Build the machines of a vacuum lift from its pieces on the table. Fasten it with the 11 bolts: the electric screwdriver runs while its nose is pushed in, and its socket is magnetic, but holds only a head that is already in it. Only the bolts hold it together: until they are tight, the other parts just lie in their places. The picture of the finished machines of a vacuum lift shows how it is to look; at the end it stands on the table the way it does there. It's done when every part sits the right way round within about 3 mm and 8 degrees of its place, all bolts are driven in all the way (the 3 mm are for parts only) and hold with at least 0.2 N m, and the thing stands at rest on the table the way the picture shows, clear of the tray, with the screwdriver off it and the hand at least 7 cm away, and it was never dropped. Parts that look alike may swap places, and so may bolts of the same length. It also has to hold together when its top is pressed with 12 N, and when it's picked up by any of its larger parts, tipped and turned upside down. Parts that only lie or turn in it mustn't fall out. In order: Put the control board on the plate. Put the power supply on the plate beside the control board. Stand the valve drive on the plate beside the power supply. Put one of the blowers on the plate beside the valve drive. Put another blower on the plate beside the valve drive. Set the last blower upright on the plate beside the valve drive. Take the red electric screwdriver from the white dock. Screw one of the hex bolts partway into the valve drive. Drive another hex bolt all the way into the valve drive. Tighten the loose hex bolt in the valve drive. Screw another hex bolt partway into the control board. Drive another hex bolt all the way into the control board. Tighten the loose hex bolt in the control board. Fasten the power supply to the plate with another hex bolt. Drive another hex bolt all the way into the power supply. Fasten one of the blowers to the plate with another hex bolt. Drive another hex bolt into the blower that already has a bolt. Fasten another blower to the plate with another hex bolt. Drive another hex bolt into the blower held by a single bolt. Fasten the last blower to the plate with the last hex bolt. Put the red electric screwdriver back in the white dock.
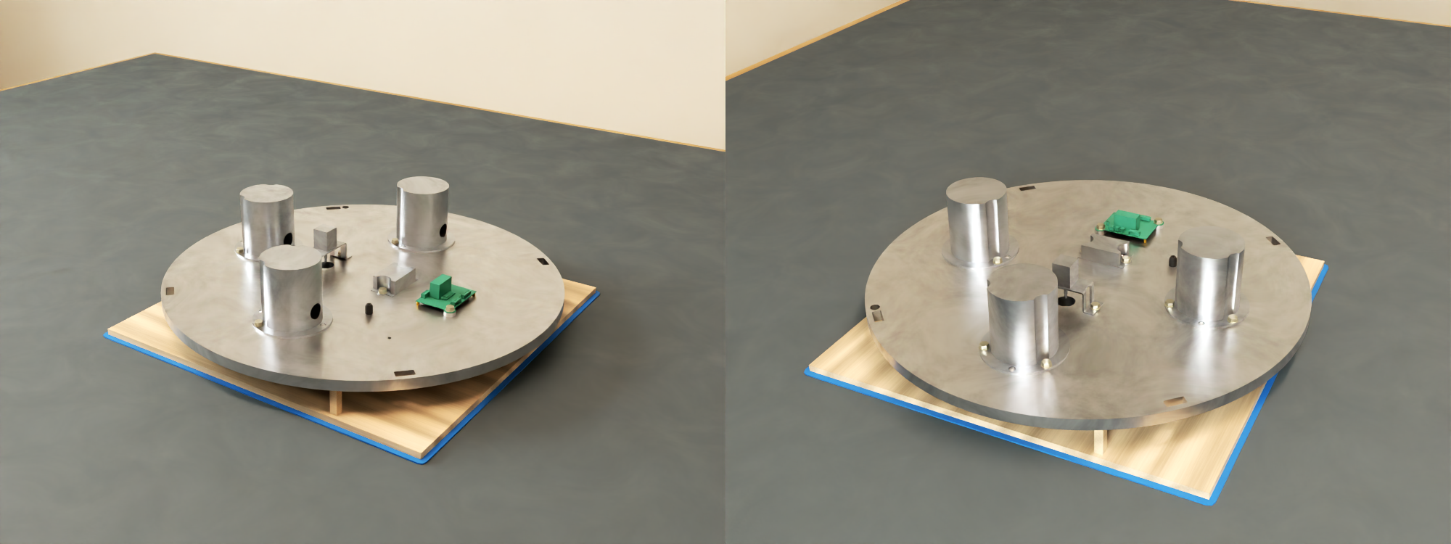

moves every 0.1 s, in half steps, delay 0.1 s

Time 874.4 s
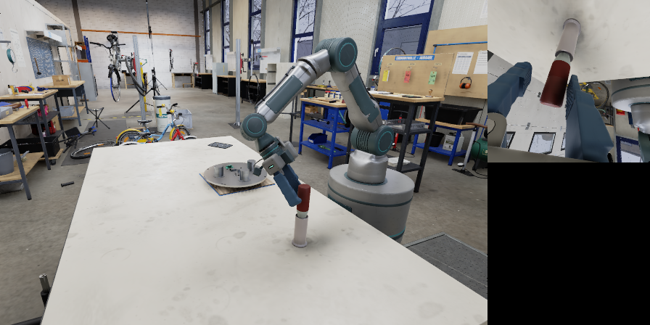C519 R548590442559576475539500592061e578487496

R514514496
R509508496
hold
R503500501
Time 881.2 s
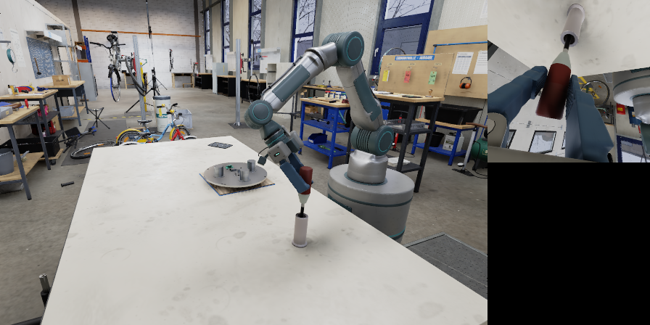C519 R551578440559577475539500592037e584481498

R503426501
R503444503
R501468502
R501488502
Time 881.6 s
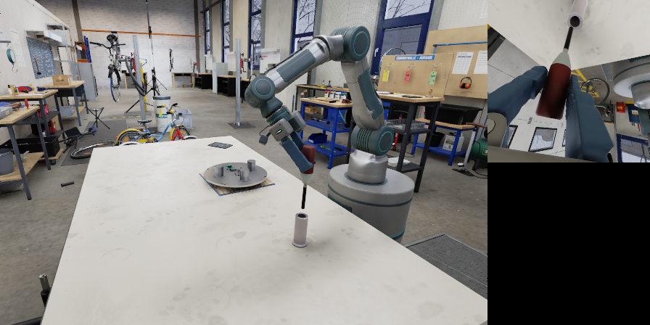C519 R551563440559577475539500592037e589478501

hold
hold
hold
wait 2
B500497500
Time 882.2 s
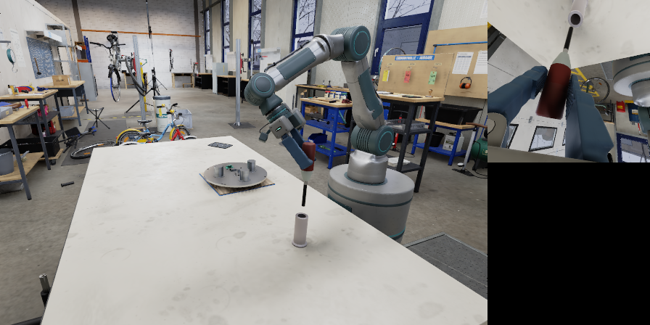C519 R551562440559577475539500592037e589478501

B500491500
B500483500
B500475500
B501468500
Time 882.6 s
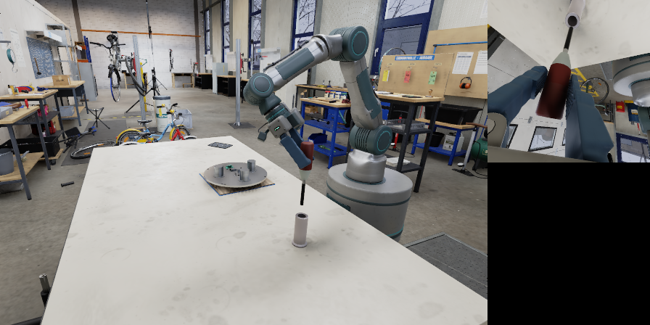C519 R550562443559577475539500592037e588478504

B501461500
B500454500
B500448500
B501442499
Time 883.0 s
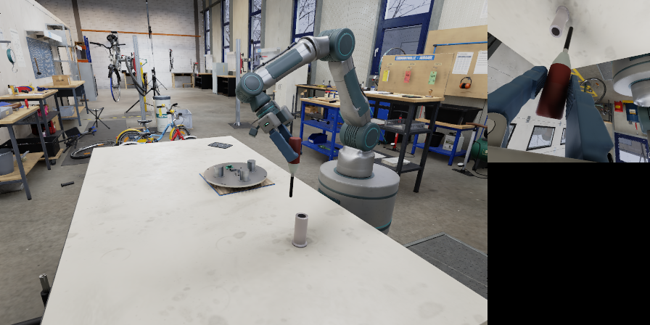C519 R543562458559577475539500592037e581478519

B501438499
B501434500
B501431500
B501429500
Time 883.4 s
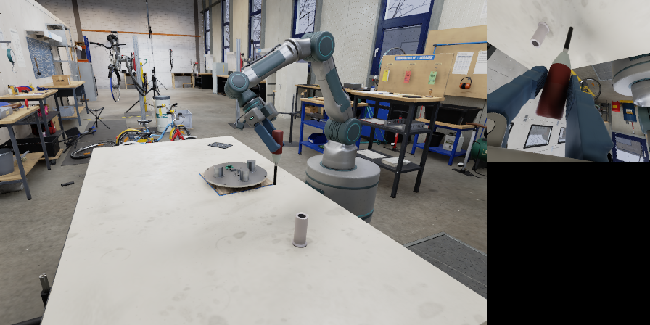C519 R533562482559577475539500592037e571478543

B501428499
B501427499
B500427500
B500429500
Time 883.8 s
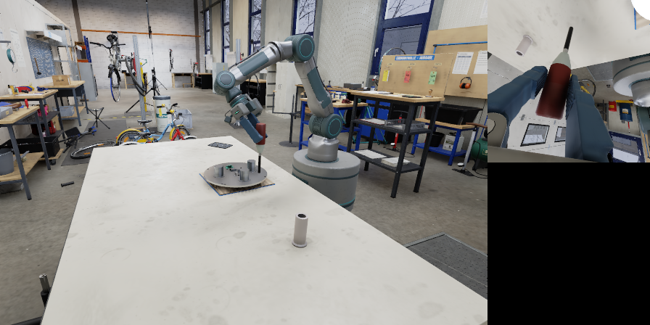C519 R520562510559577475539500592037e559478572

B501431500
B501434499
B501437499
B501442500
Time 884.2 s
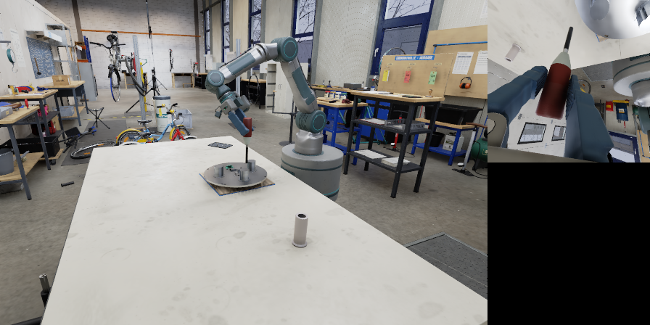C519 R509562538559577475539500592037e547478599

B501447500
B500453500
B500460500
B500467500
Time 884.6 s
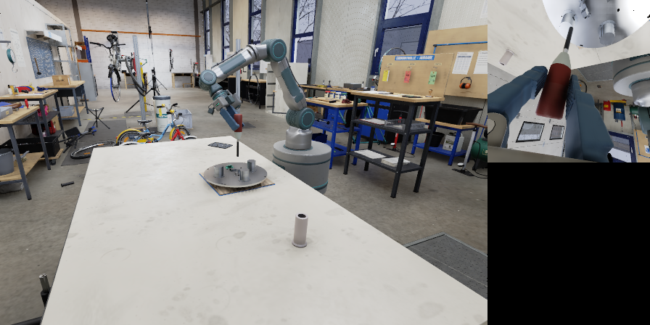C519 R500562560559576475539500592037e538478620

B501474500
B501481500
B500489500
hold
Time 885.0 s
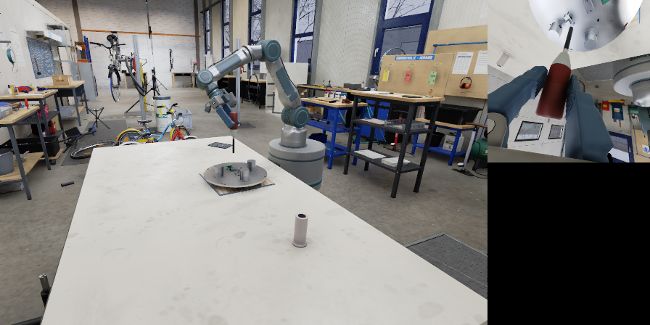C519 R495562571559576475539500592037e533478632

hold
hold
hold
hold
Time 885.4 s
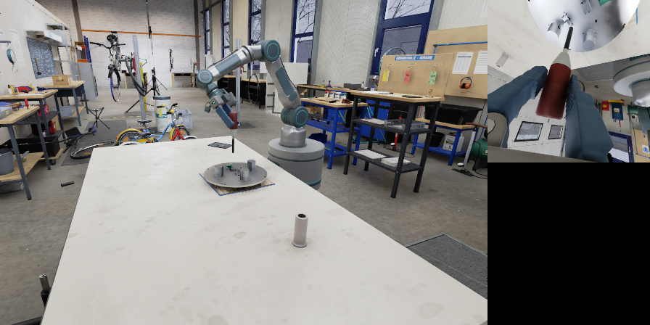C519 R495562571559577475539500592037e533478632

hold
hold
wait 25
R500496506
R497500519500506500500
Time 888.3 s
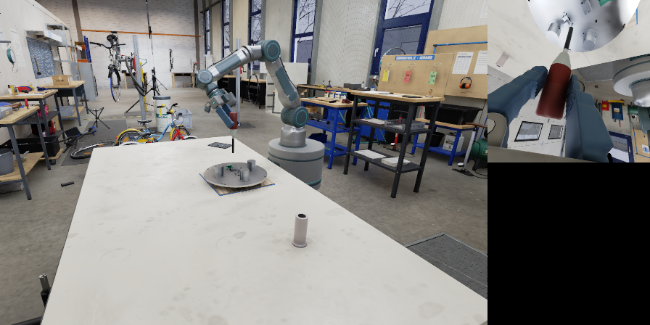C519 R495562571559577475539500592037e533478632

R495502539500512500500
R491506568498518501500
R486508591498524501500
R483508601500528500500
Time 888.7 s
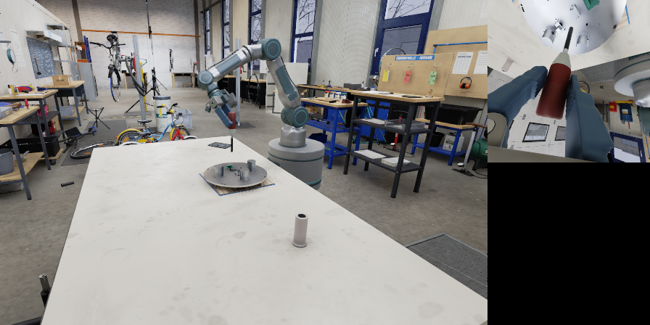C519 R493564581556576468549501587037e535476637

R480508602502530499500
R480510601503530501500
R481514604501530502500
R483514604501528502500
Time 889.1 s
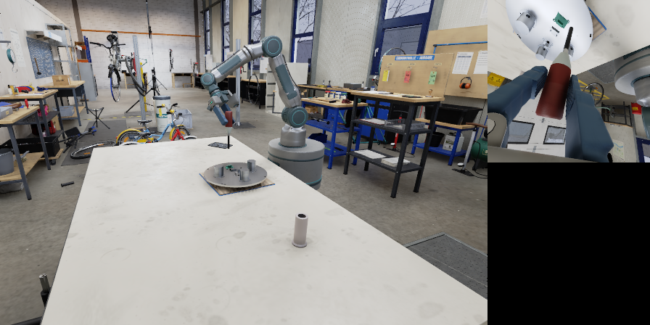C519 R488567606546576455569501572037e540471651

R486514601500528500500
R487516601501528499500
R487516602503530500500
R484514604502530501500
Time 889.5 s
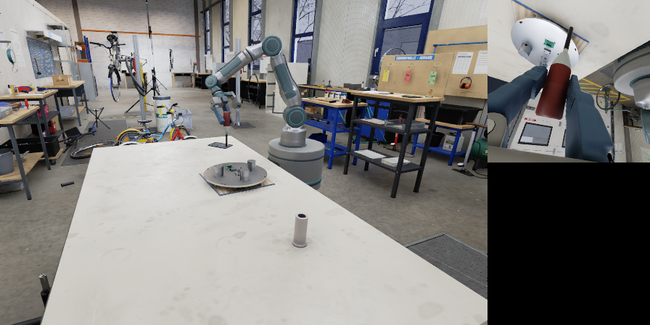C519 R485570625537576446582501558037e541470658

R483514604502528501500
R484516602503528499500
R484516600503530499500
R485516601502530501500
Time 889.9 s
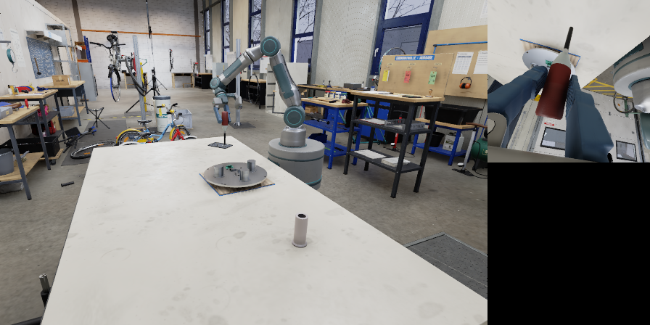C519 R482574648525576440592500538037e541471667

R484516603502530501500
R482516603500528500500
R481516600500528500500
R478518602502530500500
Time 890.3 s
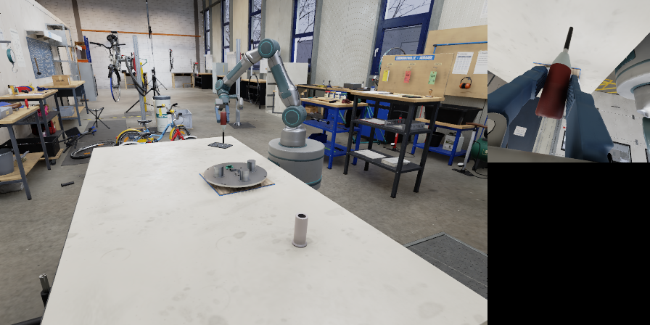C519 R478578670511576436599500517037e540473676

R477516602502530500500
R477512604502530500500
R479512605502530500500
R481510605502530500500
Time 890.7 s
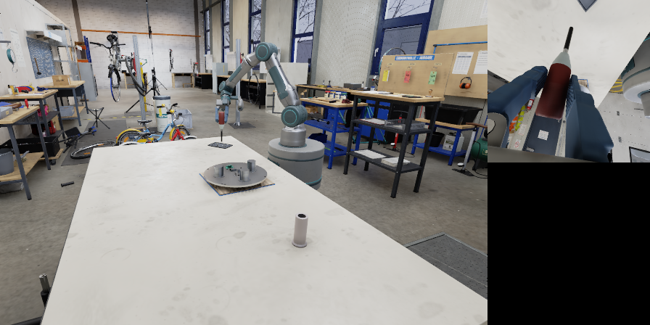C519 R473582692497576435600500494037e538477687

R484510596500528502500
R488508572500520502500
R493504546502514500500
R494500520
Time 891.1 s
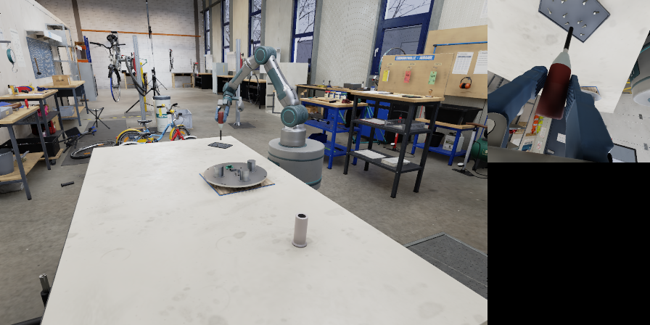C519 R470585710485576436597500477037e537481697

hold
hold
R502496499501500502500
hold
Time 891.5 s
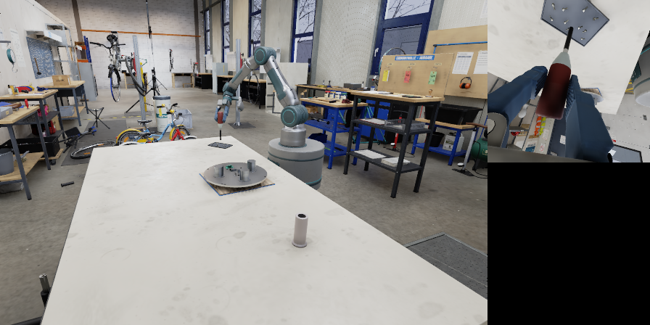C519 R469585712484576438597500475037e536482698

hold
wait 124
R502496501
R495498512500504500500
R484502525500510500500
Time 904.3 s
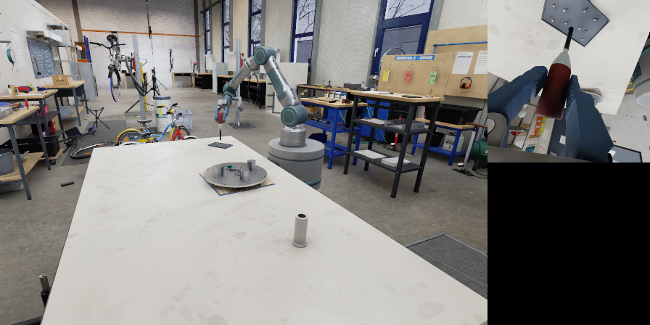C519 R469585712484577438597500475037e536482699

R466510544500516500500
R458514554501520498500
R470522542501514497500
R486524520
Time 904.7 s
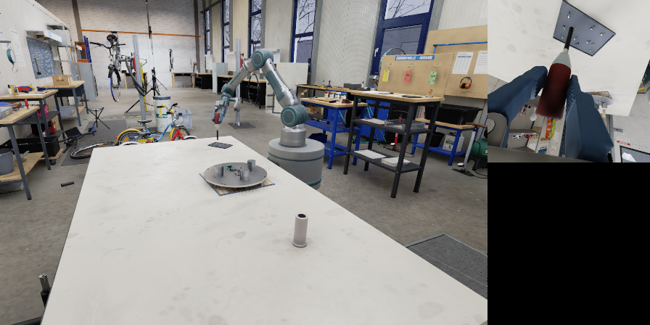C519 R462588722479577440593498464037e533486704

R498514505501502502500
R503502501501502502500
hold
hold
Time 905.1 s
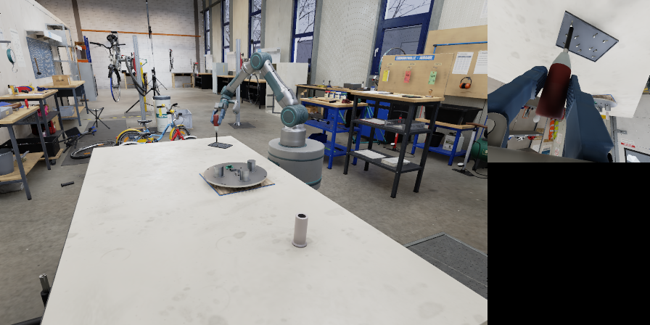C519 R461592723477577440593498462037e531489706

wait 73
R502496499
R500500500
R501504502
R503504501
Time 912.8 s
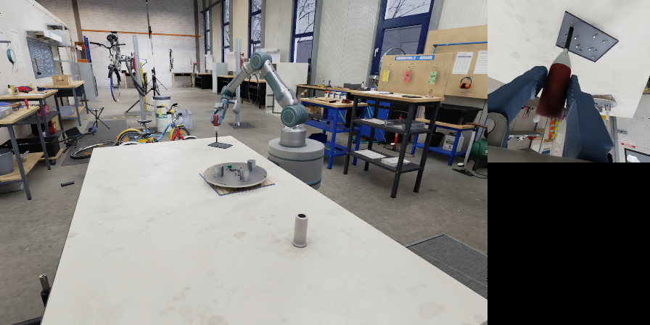C519 R461592723477577440593498462037e531489706

R503502501501498502500
R503500501501490502500
R504500505500478500500
R505498509500464500500
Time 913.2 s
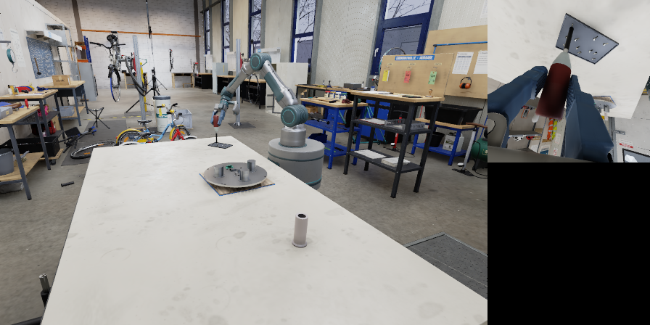C519 R461594724479577440594499465037e530490707

R506498513500452500500
R505498513500446500500
R502498512502448500500
R500498510502454502500
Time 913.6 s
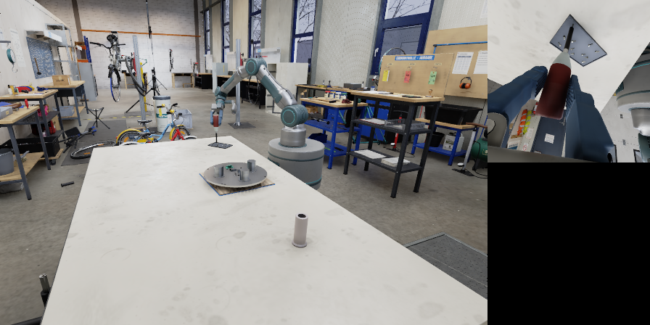C519 R461594726500577436600498497037e523498711

R501498510500462502500
R500498512500478500500
R500496510500492500500
R501492506
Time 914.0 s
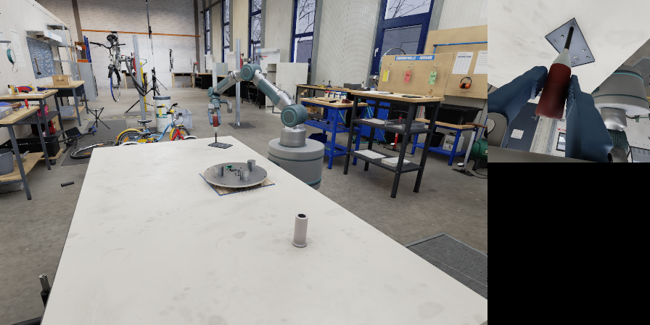C519 R461594729517577438597498524037e516506712

R502486499504498501500
R503486480518494500500
R503492462533486500500
R505502446545480501500
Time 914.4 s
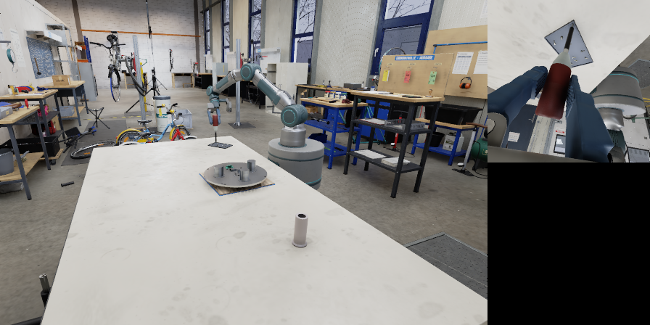C519 R461592727519582446596496528037e517500706

R508510440552476500500
R513514441556474500500
R516518444556474502500
R519522449557476502500
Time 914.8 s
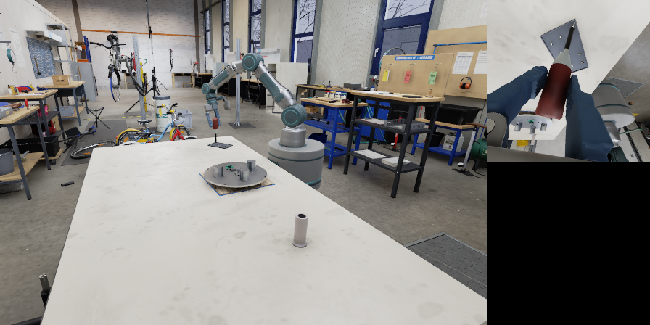C519 R462596715526595485590482540037e520486685

R521526455556476500500
R521532459555474499500
R524538463552476500500
R522532471544480500500
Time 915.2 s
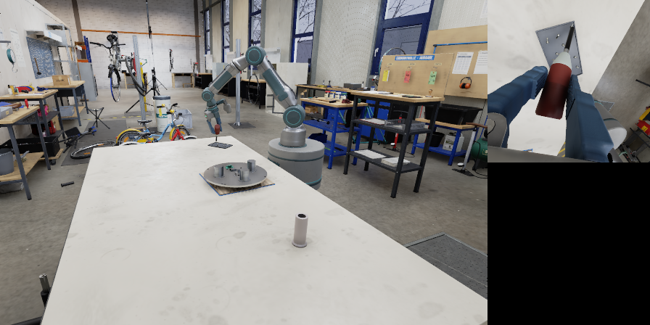C519 R465602707525594524583466545037e521482673

R516522479531486501500
R510508490514494501500
R505500496
R503496500500500500500
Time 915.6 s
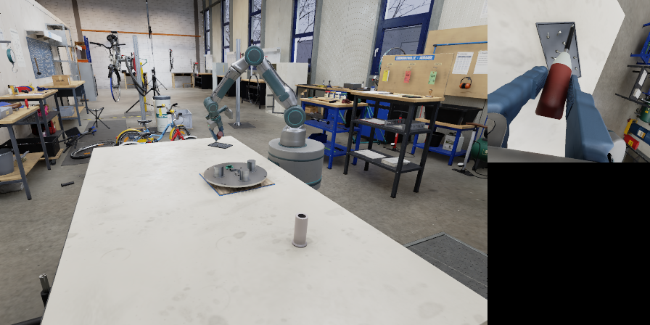C519 R468608702521585548578456544037e519483664

hold
hold
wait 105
R500496500501500498500
R499498502503498492500
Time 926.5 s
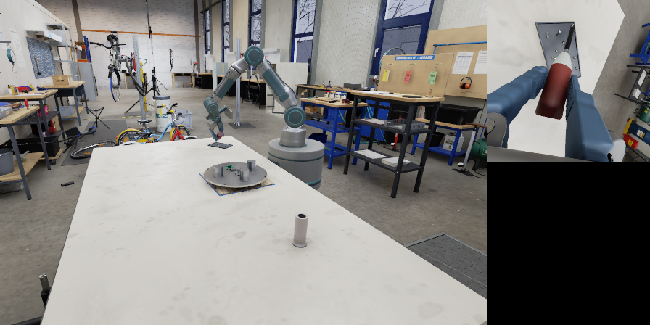C519 R468608702521585548578456544037e519483664

R496500502504496485500
R493500502504496480500
R490498502504496477500
R492498503504496477500
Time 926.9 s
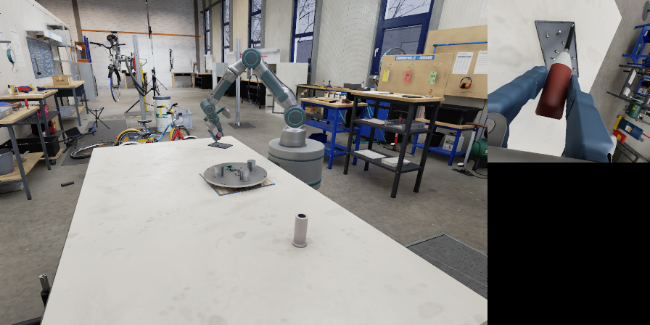C519 R467608703529582550572447545037e514487664

R495498503505496483500
R497500506
R500500506
R502500504
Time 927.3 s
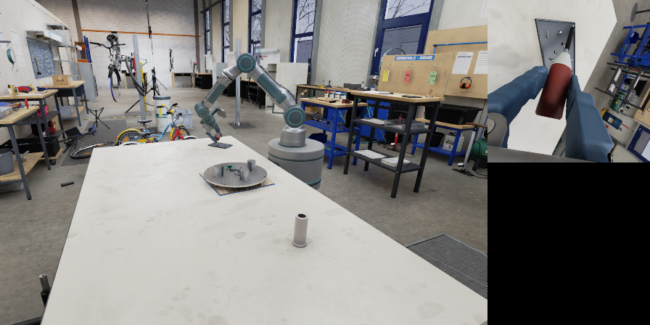C519 R465609704537576553563437545037e508492664

R501500501499502504500
R504500498499506513500
R504498496498510520500
R504498496497510521500
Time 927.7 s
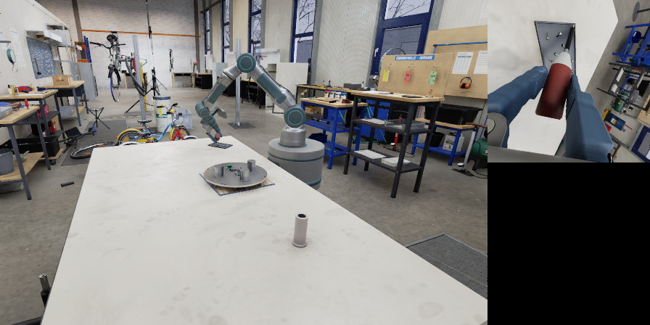C519 R465610704535578552567440544037e509491665

R503498497497508516500
R500500500
R500500500499504504500
R501500498498504509500
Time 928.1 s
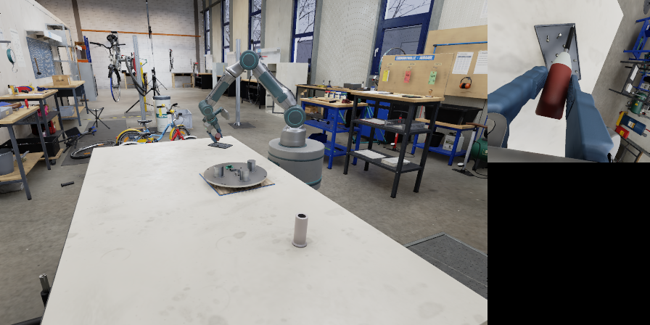C519 R466610704529582549575449541037e512488665

R502500497496508515500
R504498495495510521500
R503500495495510521500
R504500498497506512500
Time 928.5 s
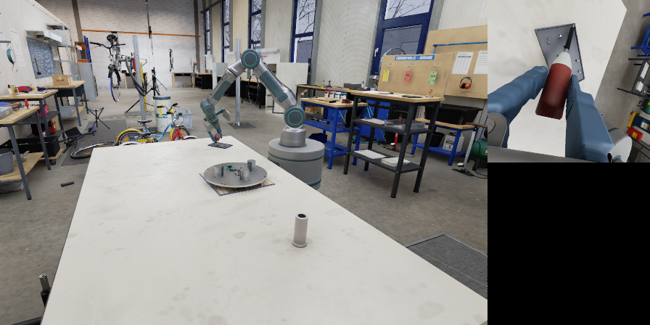C519 R465611703524586546582457537037e515486666

R503500499500504504500
R503500499498504503500
R503500499497506510500
R505500496495510518500
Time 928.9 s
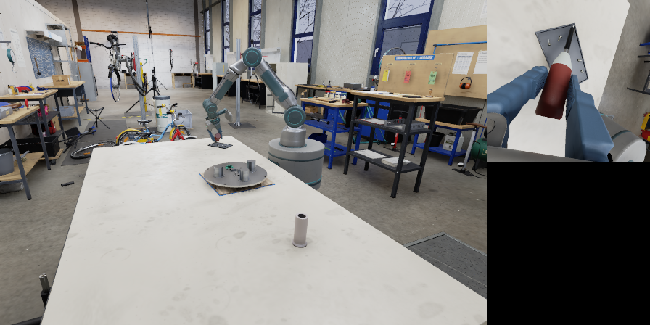C519 R466611703519587545586463534037e517485666

R505500496494510520500
R504498497495508515500
R502498501
R501500503498502504500
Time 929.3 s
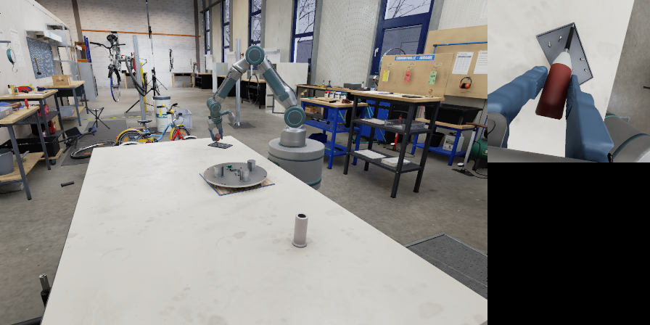C519 R466612703511591541592476530037e521482667

hold
R499498502
R498496504498500499500
R498492504
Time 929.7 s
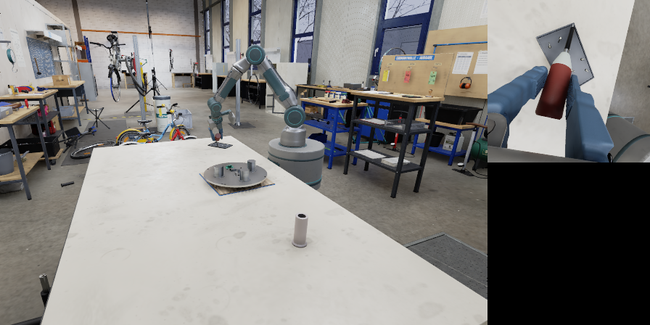C519 R466612703510591541593477529037e521482667

R503490499
R505486489
R506482479
R508480471
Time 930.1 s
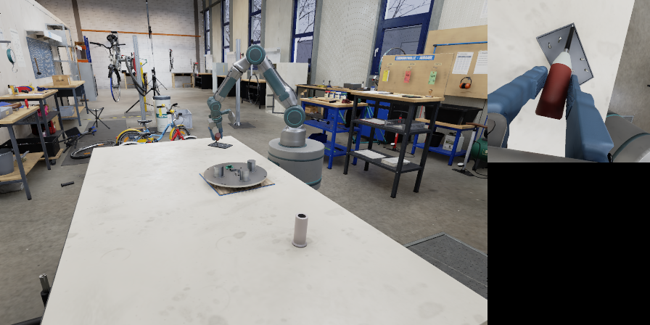C519 R466610702510591540593477529037e523481666

R508484475
R505490487
hold
hold
